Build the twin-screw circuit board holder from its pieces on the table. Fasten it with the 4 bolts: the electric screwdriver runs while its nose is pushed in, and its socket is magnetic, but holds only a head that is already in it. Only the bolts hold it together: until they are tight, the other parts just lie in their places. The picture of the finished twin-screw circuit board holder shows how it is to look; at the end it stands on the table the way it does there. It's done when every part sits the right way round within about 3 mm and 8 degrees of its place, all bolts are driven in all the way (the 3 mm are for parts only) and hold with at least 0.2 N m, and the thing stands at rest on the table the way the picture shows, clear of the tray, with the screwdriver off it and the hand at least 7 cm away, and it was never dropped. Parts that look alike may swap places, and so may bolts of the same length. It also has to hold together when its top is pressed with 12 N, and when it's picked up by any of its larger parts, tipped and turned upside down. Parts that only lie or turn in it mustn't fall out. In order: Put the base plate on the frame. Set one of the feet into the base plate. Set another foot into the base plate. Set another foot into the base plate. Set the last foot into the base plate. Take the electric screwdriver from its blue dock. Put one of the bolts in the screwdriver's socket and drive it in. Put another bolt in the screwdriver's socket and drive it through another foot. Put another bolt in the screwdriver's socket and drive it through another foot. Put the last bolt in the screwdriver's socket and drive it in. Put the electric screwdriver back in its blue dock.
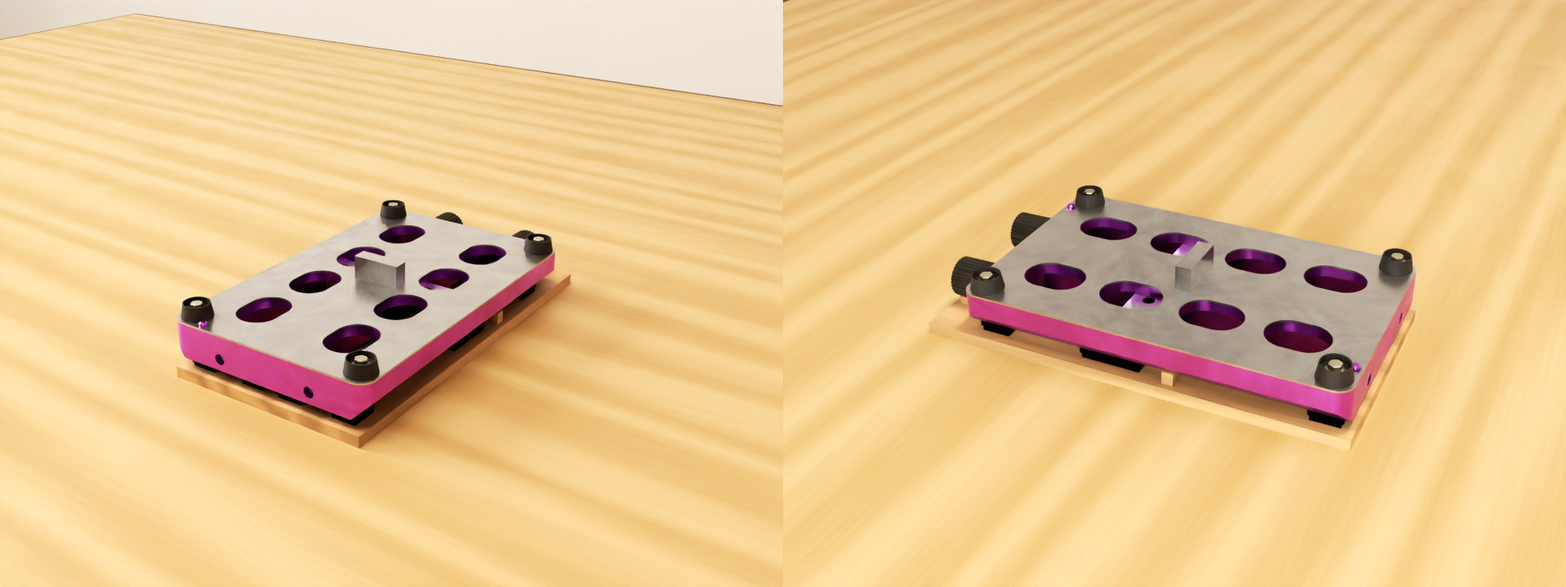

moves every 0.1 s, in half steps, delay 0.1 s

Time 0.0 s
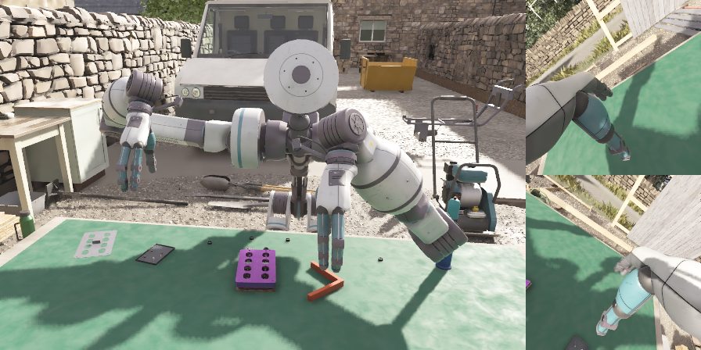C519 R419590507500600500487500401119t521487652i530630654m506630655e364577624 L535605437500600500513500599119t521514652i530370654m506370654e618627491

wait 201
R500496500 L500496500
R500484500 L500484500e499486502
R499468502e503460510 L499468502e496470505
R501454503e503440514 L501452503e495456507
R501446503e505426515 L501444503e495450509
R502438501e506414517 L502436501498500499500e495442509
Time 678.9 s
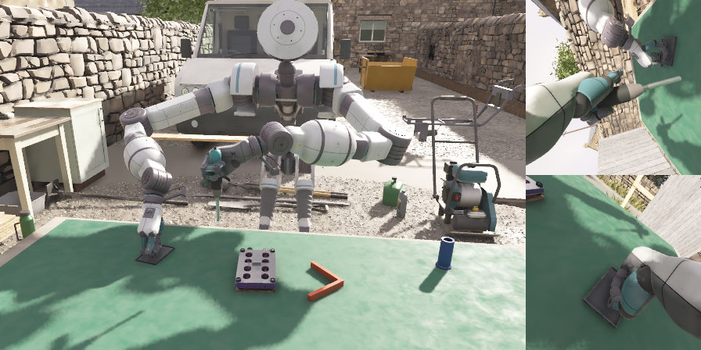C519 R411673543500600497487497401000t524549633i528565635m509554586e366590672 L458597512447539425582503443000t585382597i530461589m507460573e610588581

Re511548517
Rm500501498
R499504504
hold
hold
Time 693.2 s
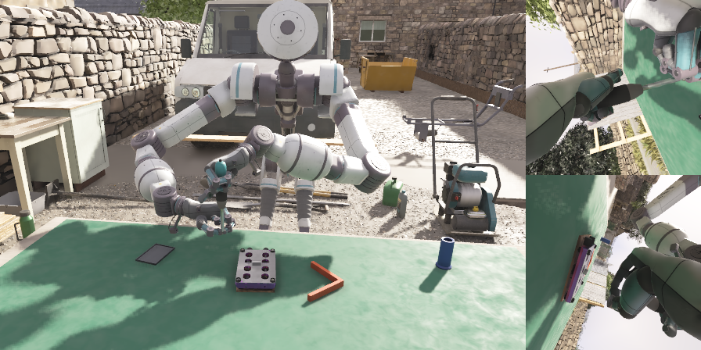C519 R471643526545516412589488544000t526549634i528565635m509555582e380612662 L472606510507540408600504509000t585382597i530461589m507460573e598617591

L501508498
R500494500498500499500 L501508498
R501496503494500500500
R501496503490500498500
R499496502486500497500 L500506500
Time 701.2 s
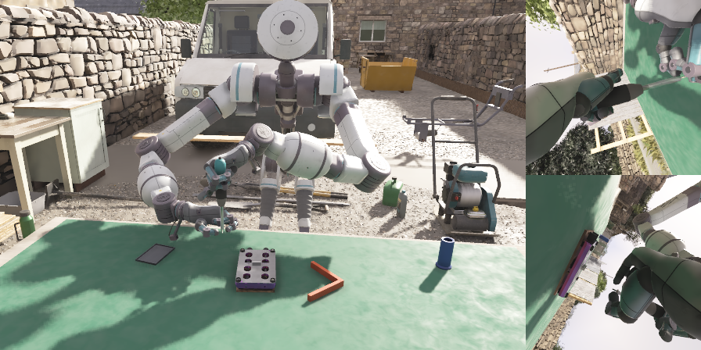C519 R471642526545501411589493545009t524537634i526579635m509555593e383620665 L472604510507539408600503509000t585382597i530461589m507460573e597616590

hold
hold
hold
hold
hold
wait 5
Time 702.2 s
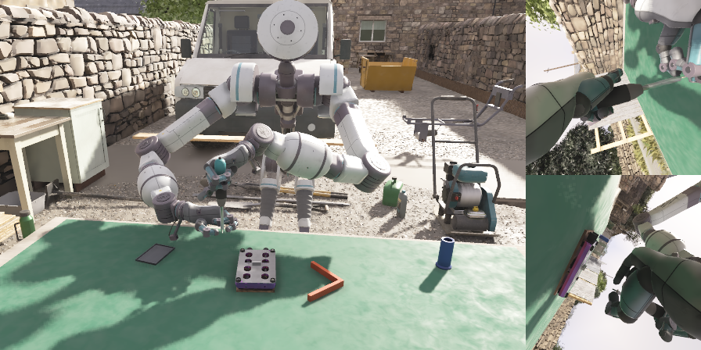C519 R471642526545501411589493545009t524537634i526579635m509555593e383620665 L472604510507539408600503509000t585382597i530461589m507460573e597616590

hold
hold
hold
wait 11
L502496501
R493496506 L503492497
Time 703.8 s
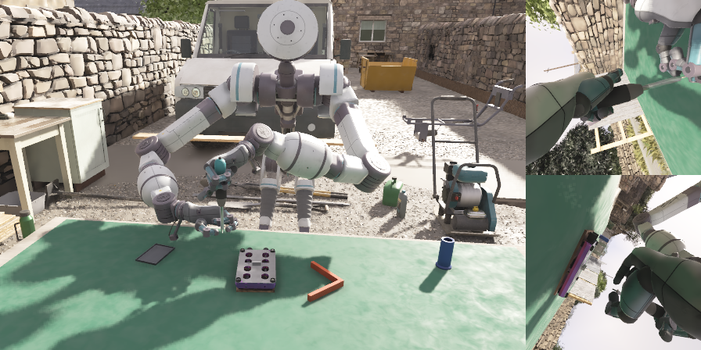C519 R471642526545501411589493545009t524537634i526579635m509555593e383620665 L472604510507539408600503509000t585382597i530461589m507460573e597616590

R488492515 L505486493
R479484522500498500500 L510484485502498501500
R472476524 L515486476502494501500
R461466524496494499500 L524494464502490501500e500488494
R452462520493492497500 L528502455502486501500
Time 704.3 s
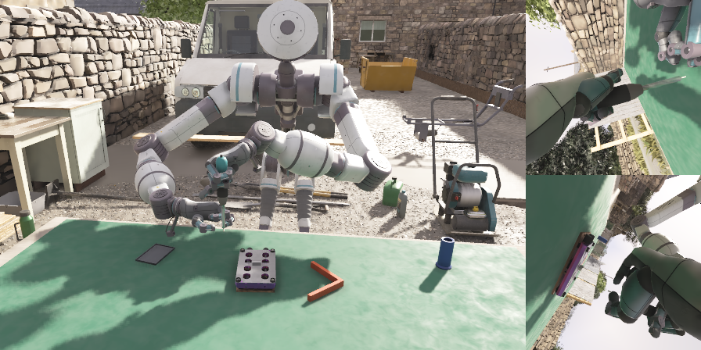C519 R467639529546501411589493546009t524537634i526579635m509555593e380617668 L474602507509539408599504511000t585382597i530461589m507460573e598614589

R436460517491490496500 L532514448502482501500
R421462511491490496500 L533526446503478499500
R413476510494492498500 L533536446501478498500
R410490511498498499500 L530538447500478500500
R412510518504504501500 L530542447500480500500
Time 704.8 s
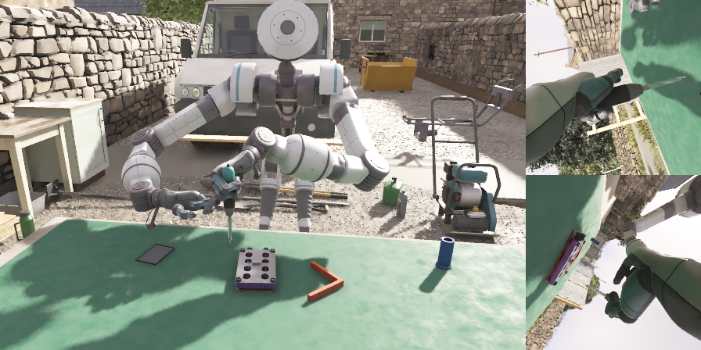C519 R450630533552495415585494552009t524537634i526579635m509555593e375612673 L482606494523539411597503526000t585382597i530461589m507460573e595615589

R414520525506508502500 L528544453502480501500
R420530530507510503500 L524546460502484501500
R429532529507510503500 L516546468500488500500e487512506
R446526525 L514540475500492500500
R460518521502504501500 L510532485500494500500
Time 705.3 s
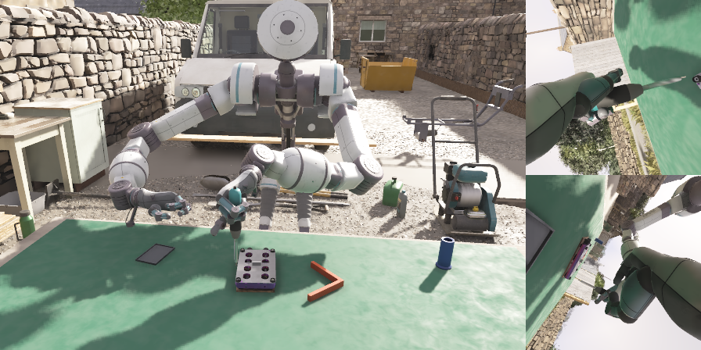C519 R430635539547500412588493547009t524537634i526579635m509555593e370607682 L489618483536539415591503540000t585382597i530461589m507460573e591619591

R475512514 L507520492
R484506509 L503510497
R494502504
hold
hold
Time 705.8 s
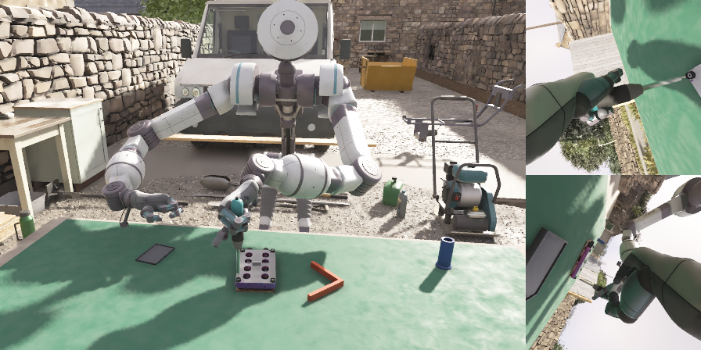C519 R423638543545501411589493545009t524537634i526579635m509555593e369606685 L491623480538539416590503543000t585382597i530461589m507460573e590620592

hold
hold
hold
hold
hold
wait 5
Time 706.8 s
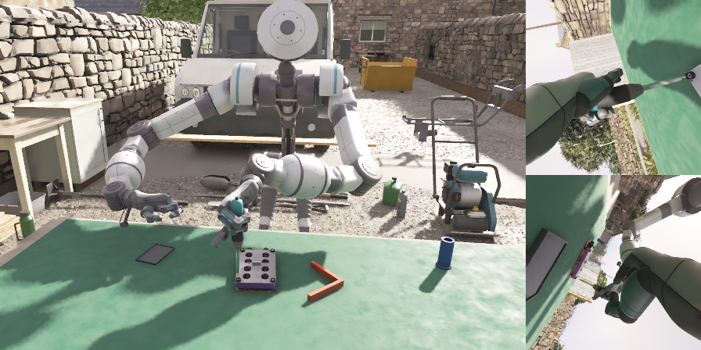C519 R423638543545501411589493545009t524537634i526579635m509555593e369606685 L491623480538539416590503543000t585382597i530461589m507460573e590620592

hold
hold
hold
hold
hold
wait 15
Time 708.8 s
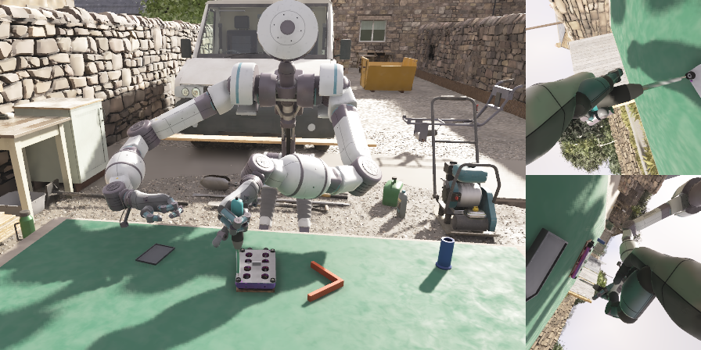C519 R423638543545501411589493545009t524537634i526579635m509555593e369606685 L491623480538539416590503543000t585382597i530461589m507460573e590620592

hold
hold
hold
hold
hold
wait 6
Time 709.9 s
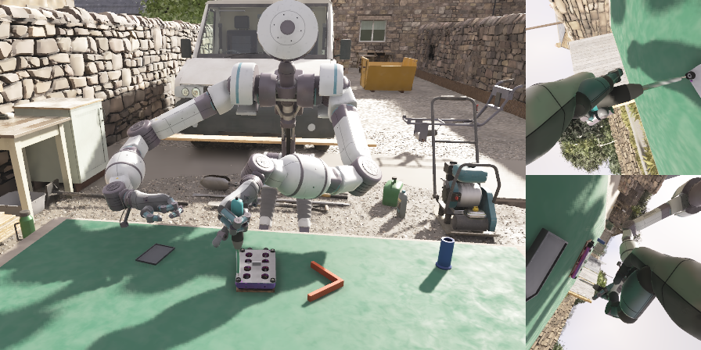C519 R423638543545501411589493545009t524537634i526579635m509555593e369606685 L491623480538539416590503543000t585382597i530461589m507460573e590620592

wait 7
L500500500
L500502500
L500504500
L500506500
L500506500
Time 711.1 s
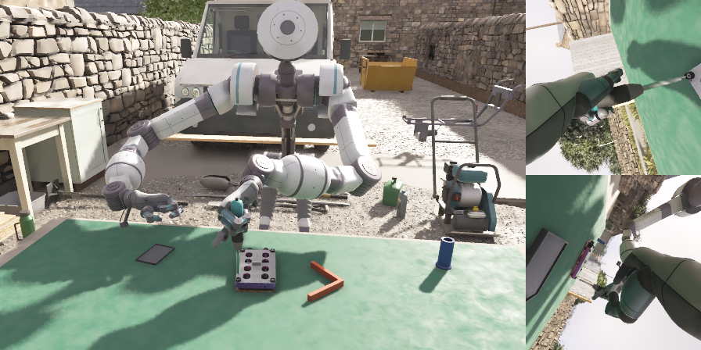C519 R423638543545501411589493545009t524537634i526579635m509555593e369606685 L491623480538539416590503543000t585382597i530461589m507460573e590621592

L500506500
L500504500
L500504500
L500502500
hold
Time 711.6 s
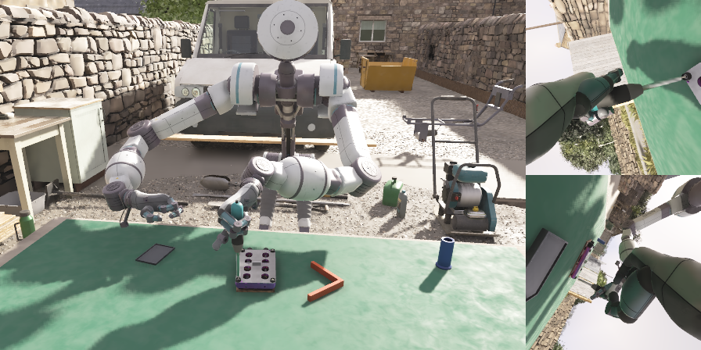C519 R423638543545501411589493545009t524537634i526579635m509555593e369606685 L491625480538539416590503543000t585382597i530461589m507460573e590621593

L500500500
L500502500
hold
L500502500
hold
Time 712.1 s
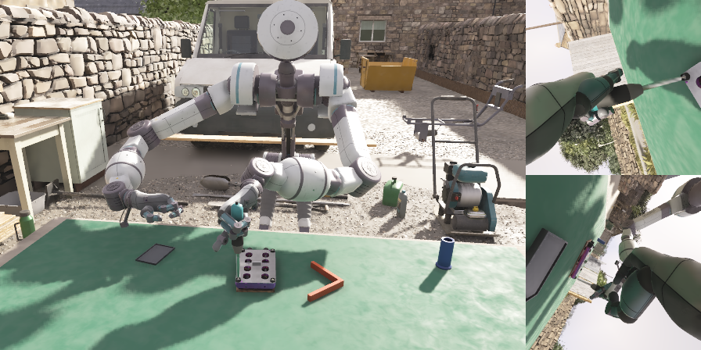C519 R423638543545501411589493545009t524537634i526579635m509555593e369606686 L491626480538539416590503543000t585382597i530461589m507460573e590622593

L499500502
L499500502
hold
L500502500
L500504500
L500498500
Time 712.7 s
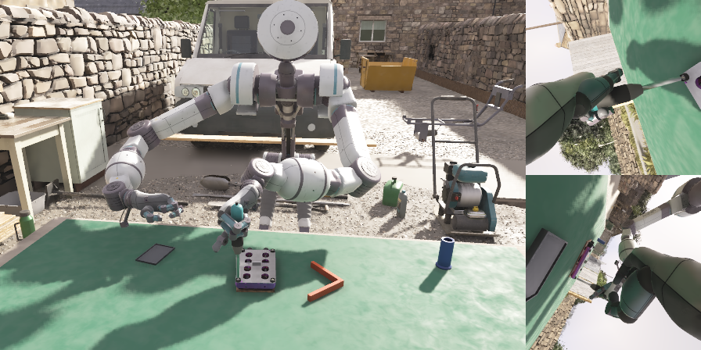C519 R423638543545501411589493545009t524537634i526579635m509555593e369606685 L491627480538539416590503543000t585382597i530461589m507460573e590622593

hold
L500498500
hold
hold
hold
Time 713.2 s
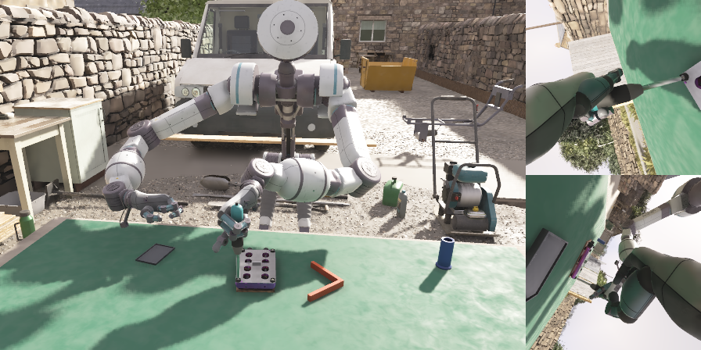C519 R423638543545501411589493545009t524537634i526579635m509555593e369606685 L491627480538539416590503543000t585382597i530461589m507460573e590622593

hold
hold
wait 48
L500496500
hold
hold
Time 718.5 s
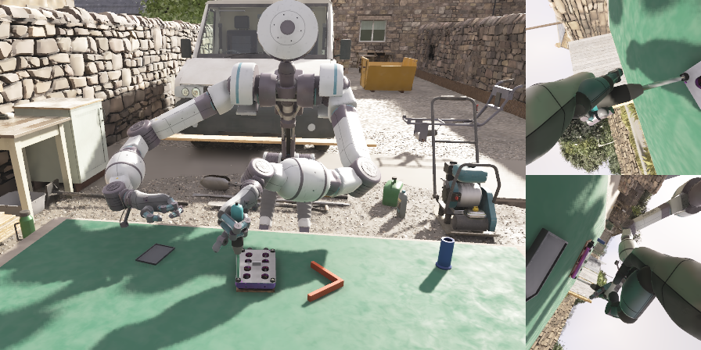C519 R423638543545501411589493545009t524537634i526579635m509555593e369606685 L491627480538539416590503543000t585382597i530461589m507460573e590622593

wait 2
L499500502
L499502502
L499502502
L499502502
L500504500
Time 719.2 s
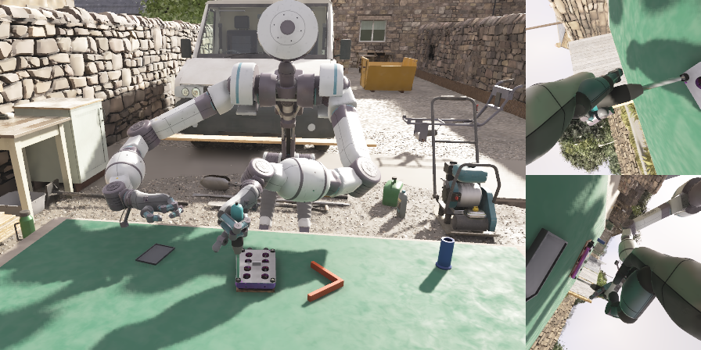C519 R423638543545501411589493545009t524537634i526579635m509555593e369606685 L491627480538539416590503543000t585382597i530461589m507460573e590622593

L500498500
hold
hold
hold
hold
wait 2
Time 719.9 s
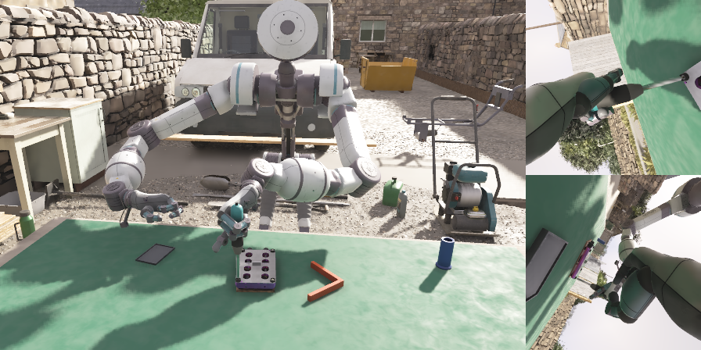C519 R423638543545501411589493545009t524537634i526579635m509555593e369606685 L491627480538539416590503543000t585382597i530461589m507460573e590622593

hold
hold
hold
hold
hold
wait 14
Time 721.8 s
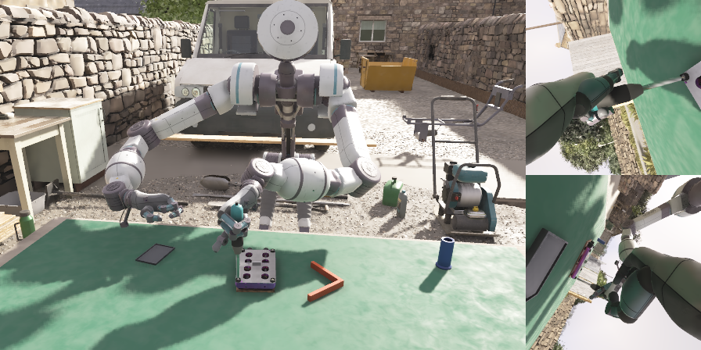C519 R423638543545501411589493545009t524537634i526579635m509555593e369606685 L491627480538539416590503543000t585382597i530461589m507460573e590622593

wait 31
L500496500
hold
hold
L499498502
hold
hold
L501500503
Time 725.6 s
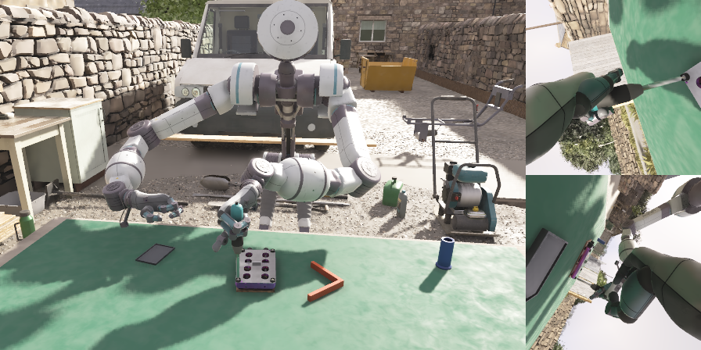C519 R423638543545501411589493545009t524537634i526579635m509555593e369606685 L491626480538539416590503543000t585382597i530461589m507460573e590622593

L501502503
hold
L500502500
hold
L500502500
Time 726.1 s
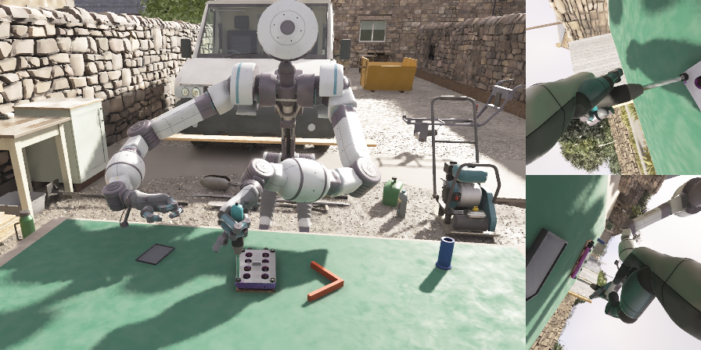C519 R423638543545501411589493545009t524537634i526579635m509555593e369606685 L491627480538539416590503543000t585382597i530461589m507460573e590622593

hold
L499502502
hold
L500498500
L500498500
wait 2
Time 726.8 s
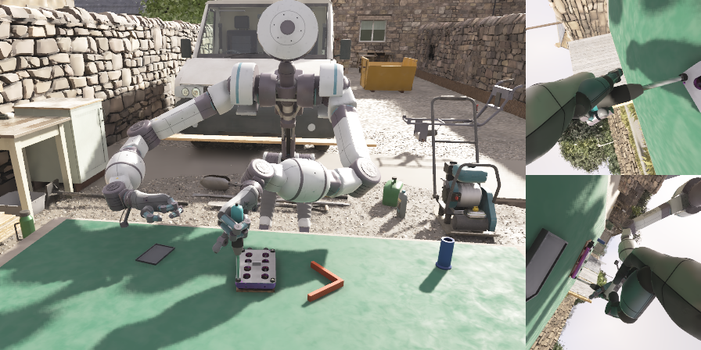C519 R423639543545501411589493545009t524537634i526579635m509555593e369606686 L491627480538539416590503543000t585382597i530461589m507460573e590622593

hold
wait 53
L499502502
L499506502
L500510500
L500512500
